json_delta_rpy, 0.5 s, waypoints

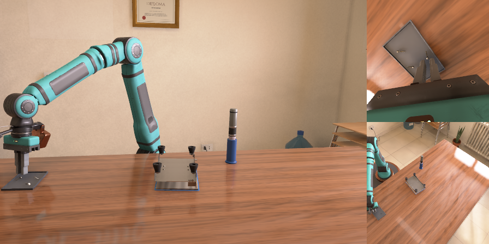R 306 -657 30, 6 -8 -100, -80 -59 0, 11. Base. Camera 1427 -802 418, -78 58 -21, 59 80 2

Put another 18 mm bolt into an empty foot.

{"arm": {"position": {"x": 0.8, "y": -1.3, "z": -14.4}}, "base": {"forward": 0.0, "left": 0.2, "turn_left": 0.0}}
